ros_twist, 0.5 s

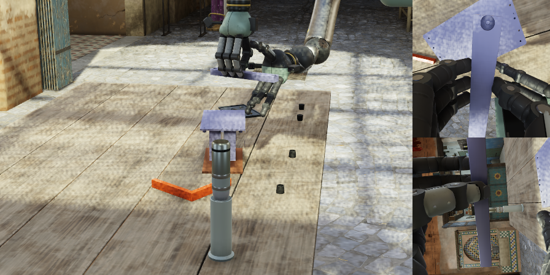R 405 3 231, 42 91 -1, 0 0 -100, 126, tips 0 -75 145, 23 101 130, 0 73 147, -23 100 131. L 448 0 238, 0 7 -100, -39 -92 -7, 19, tips 0 19 144, 23 -17 146, 0 -17 146, -23 -17 146. Camera 193 1647 568, 19 -94 -29, -98 -20 -1

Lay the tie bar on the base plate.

right_twist: {linear: {x: -0.010, y: -0.056, z: -0.014}, angular: {x: -0.02, y: 0.30, z: -0.02}}
right_gripper: {position: 0.122}
right_thumb: {thumb_x: 0.000, thumb_y: 0.012, thumb_z: -0.001}
right_index: {index_x: 0.000, index_y: 0.000, index_z: 0.000}
right_middle: {middle_x: 0.000, middle_y: -0.011, middle_z: 0.000}
right_ring: {ring_x: 0.000, ring_y: -0.003, ring_z: 0.003}
left_twist: {linear: {x: 0.136, y: 0.010, z: 0.018}, angular: {x: -0.02, y: 0.04, z: -0.51}}
left_gripper: {position: 0.004}
left_thumb: {thumb_x: 0.000, thumb_y: 0.000, thumb_z: 0.002}
left_index: {index_x: 0.000, index_y: 0.000, index_z: 0.000}
left_middle: {middle_x: 0.000, middle_y: 0.000, middle_z: 0.000}
left_ring: {ring_x: 0.000, ring_y: 0.000, ring_z: 0.000}
